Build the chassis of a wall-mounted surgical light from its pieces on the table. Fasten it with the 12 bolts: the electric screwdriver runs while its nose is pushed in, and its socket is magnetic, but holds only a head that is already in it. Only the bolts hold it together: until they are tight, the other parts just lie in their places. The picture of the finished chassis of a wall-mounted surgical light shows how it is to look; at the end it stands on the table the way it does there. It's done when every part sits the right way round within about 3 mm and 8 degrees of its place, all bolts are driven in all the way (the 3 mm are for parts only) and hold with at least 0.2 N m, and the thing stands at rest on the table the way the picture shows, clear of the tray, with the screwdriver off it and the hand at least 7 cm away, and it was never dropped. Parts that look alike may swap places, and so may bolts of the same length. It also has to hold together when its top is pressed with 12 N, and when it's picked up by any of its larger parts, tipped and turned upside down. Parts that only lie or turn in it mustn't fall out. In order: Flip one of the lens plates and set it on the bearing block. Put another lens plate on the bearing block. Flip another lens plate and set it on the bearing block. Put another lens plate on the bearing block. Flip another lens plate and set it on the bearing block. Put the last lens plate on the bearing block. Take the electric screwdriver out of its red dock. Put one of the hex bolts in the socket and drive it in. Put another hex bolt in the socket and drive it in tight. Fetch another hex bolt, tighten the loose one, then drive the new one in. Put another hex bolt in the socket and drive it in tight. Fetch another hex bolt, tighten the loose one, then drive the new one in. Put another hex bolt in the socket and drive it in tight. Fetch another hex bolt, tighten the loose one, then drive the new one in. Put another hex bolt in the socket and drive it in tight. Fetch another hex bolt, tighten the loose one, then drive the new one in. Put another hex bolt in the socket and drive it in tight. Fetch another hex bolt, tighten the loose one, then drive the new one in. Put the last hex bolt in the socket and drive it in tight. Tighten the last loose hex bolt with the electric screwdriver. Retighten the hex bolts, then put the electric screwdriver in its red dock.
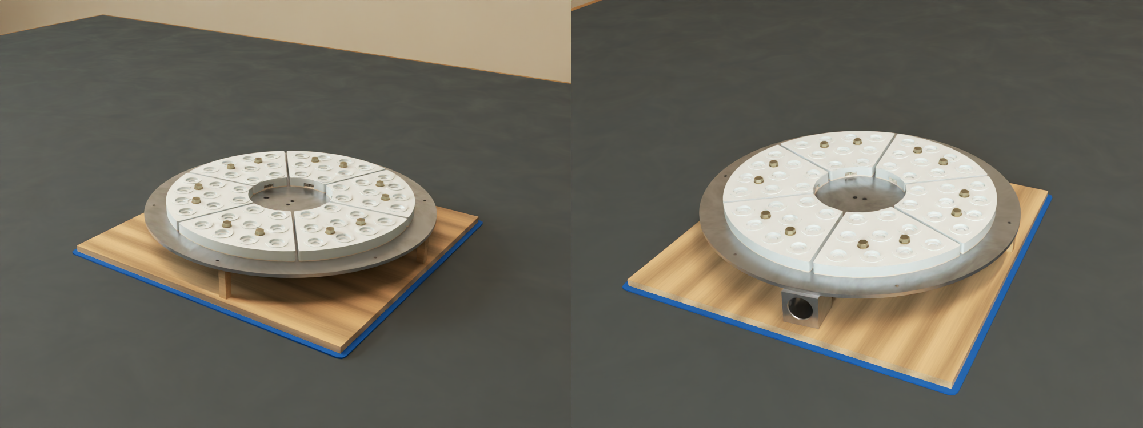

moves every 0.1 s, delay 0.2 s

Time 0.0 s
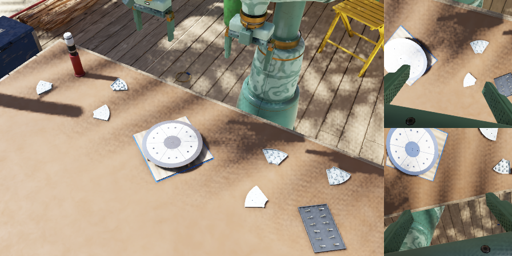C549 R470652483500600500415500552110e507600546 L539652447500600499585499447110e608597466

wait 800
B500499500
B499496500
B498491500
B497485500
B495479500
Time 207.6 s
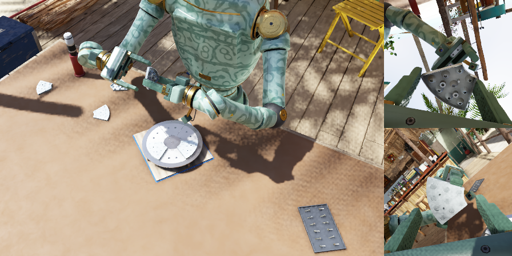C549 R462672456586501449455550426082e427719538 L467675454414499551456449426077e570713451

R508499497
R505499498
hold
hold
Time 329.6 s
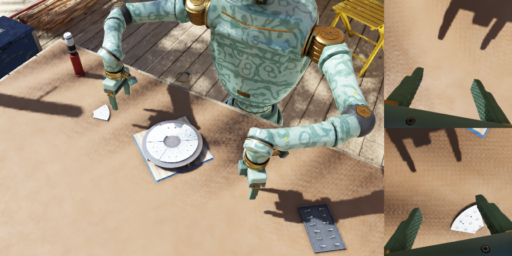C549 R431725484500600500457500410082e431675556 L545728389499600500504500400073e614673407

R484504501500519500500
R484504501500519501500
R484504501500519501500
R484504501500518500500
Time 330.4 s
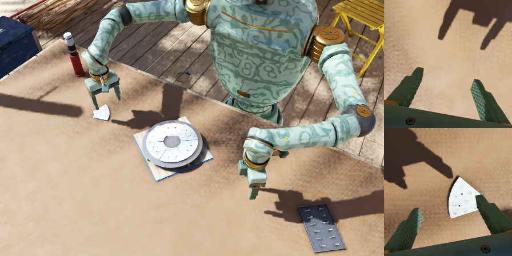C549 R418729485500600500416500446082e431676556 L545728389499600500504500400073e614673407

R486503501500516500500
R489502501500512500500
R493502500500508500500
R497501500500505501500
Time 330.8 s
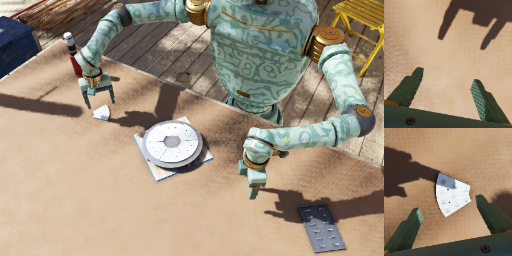C549 R411731485500600500405500470082e431676555 L545728389499600500504500400073e614673407

hold
R500499501
hold
hold
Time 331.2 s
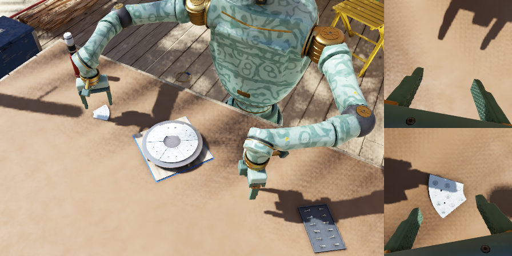C549 R409732485499600501402500478082e431676554 L545728389499600500504500400073e614673407

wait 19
R500503500
R500507500
R500514500499500499500
R501519500
R501520500
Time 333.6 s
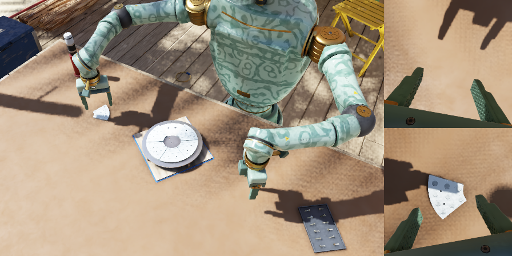C549 R409733485499600500402500478082e431677554 L545728389499600500504500400073e614673407

R501517500
R501512501
R500507501
R500503501
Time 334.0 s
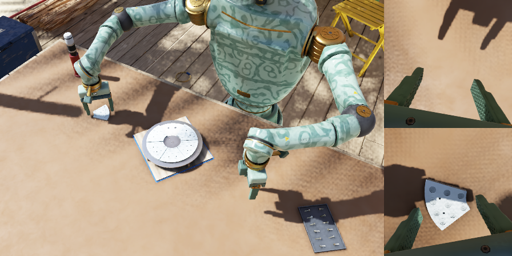C549 R409741485500600500402500478082e432680554 L545728389499600500504500400073e614673407

hold
hold
R500499500500500500476
hold
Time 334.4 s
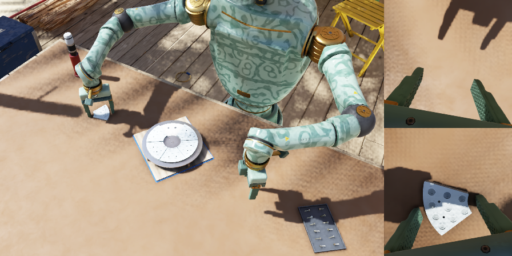C549 R409744485500600500403500478082e432680554 L545728389499600500504500400073e614673407

hold
hold
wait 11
R500497500
R500493500
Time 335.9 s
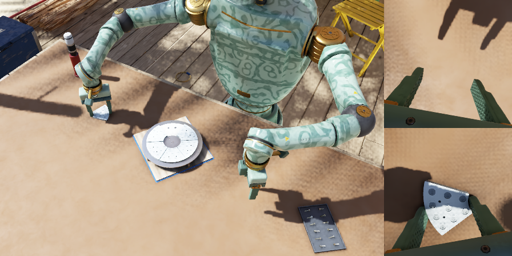C549 R409743485500600500403500478063e432680554 L545728389499600500504500400073e614673407

R500485501
R501478501
R503473500500499500500
R506472498500497500500
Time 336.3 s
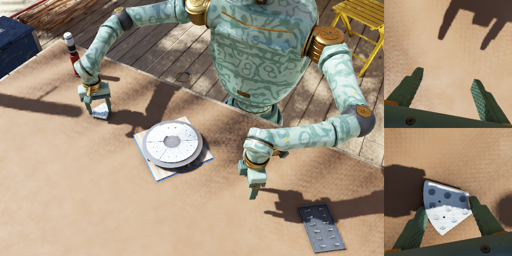C549 R409739485500600500402500478063e432679554 L545728389499600500504500400073e614673407

R512476496500494500500
R519482494500490500500
R526489491500486500500
R531495489500483500500
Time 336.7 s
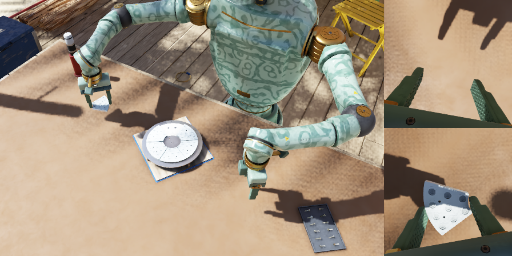C549 R412729484500600499404500472063e431676555 L545728389499600500504500400073e614673407

R533497488501482500500
R533498488501482500500
R533498488500482499500
R534498488500482499500
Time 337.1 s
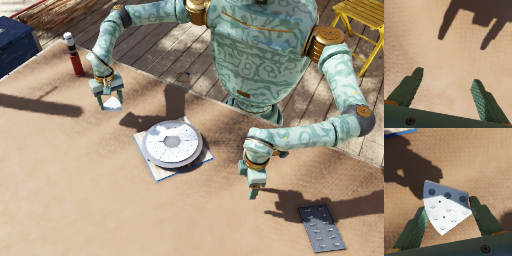C549 R425727479499600500414500449063e431676552 L545728389499600500504500400073e614673407

R534498488500481500500
R534498487500481500500
R533498487500482500500
R533499488500482500500
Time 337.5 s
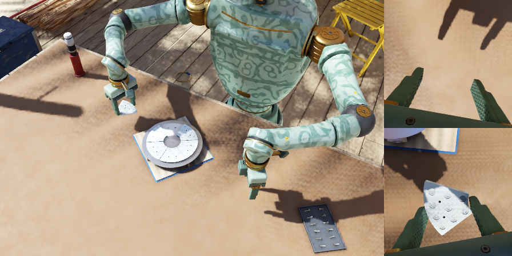C549 R439726474500600500431500428063e431677546 L545728389499600500504500400073e614673407

R533499488500482500500
R533498488500482499500
R534498488500482499500
R534499488500482500500
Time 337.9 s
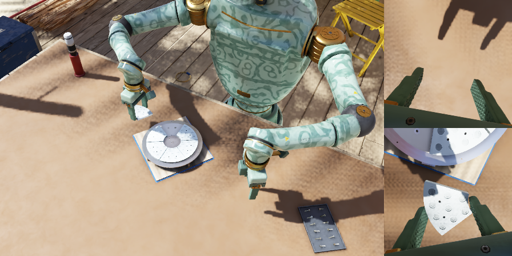C549 R453726468499600500452500412063e432679538 L545728389499600500504500400073e614673407

R534499488500482500500
R534498488500481500500
R532498489500482500500
R531499489500483500500
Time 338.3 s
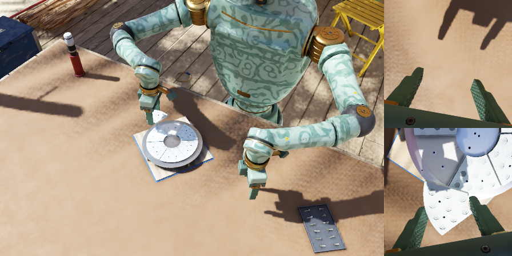C549 R467725463500600500477500403063e434681528 L545728389499600500504500400073e614673407

R527503490500486499500
R521508493500489499500
R513512496500493500500
R506514498
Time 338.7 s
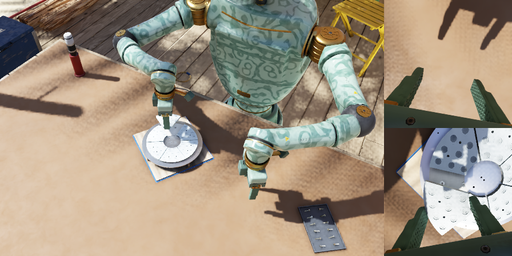C549 R478726458500600501499501400063e438682518 L545728389499600500504500400073e614672407

R502513499499499500500
R501510501
R500505501
hold
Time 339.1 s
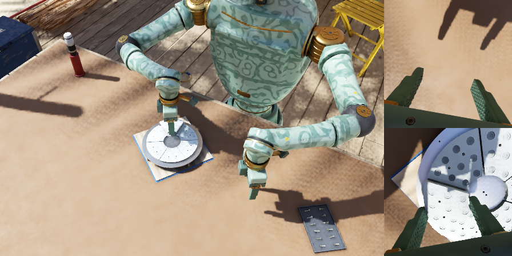C549 R481732457500600500505500400063e440687515 L545728389499600500504500400073e614673407

hold
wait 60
R500502501501499500500
R500504501
R500505501
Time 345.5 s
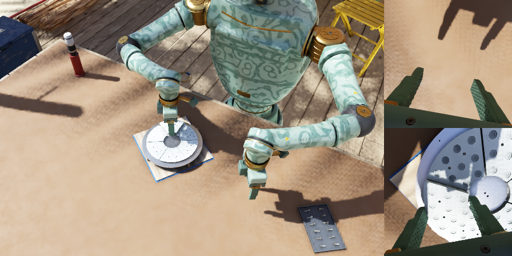C549 R481733457500600500505500400063e440688516 L545728389499600500504500400073e614673407

R500505500
R500504500
R500503500
hold
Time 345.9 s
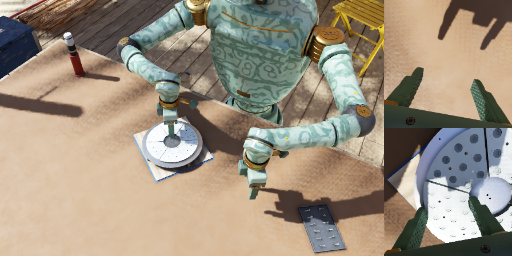C549 R481735457500600501505501400063e441689516 L545728389499600500504500400073e614673407

hold
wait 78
R500500501500500499514
R500500501500500499510
hold
